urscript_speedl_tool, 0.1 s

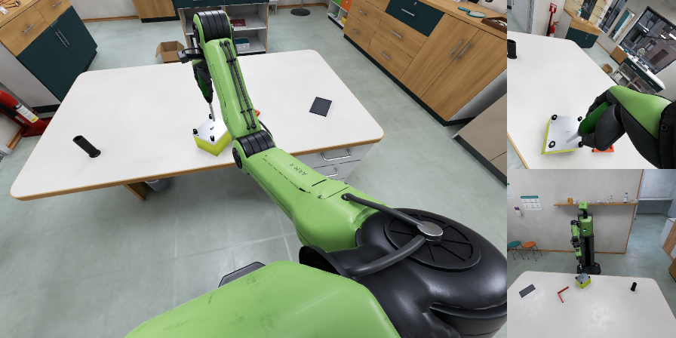R -156 363 563, 1 100 -1, -52 2 86, 28, tips 14 25 124, 24 68 125, 5 67 125, -11 43 55. Base. Head -22 56. Camera 1435, 0 83 56, 100 0 0

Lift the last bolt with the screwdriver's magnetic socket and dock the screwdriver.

speedl(in_tool([0.062, -0.001, 0.100, 0.00, 0.00, -0.19]), a=5)
rq_move(221)
set_thumb([0.000, 0.000, 0.000])
set_index([0.000, 0.000, 0.000])
set_middle([0.000, 0.000, 0.000])
set_ring([0.000, 0.000, 0.000])
set_base([0.000, 0.000, 0.00])
set_head([0.00, 0.00])
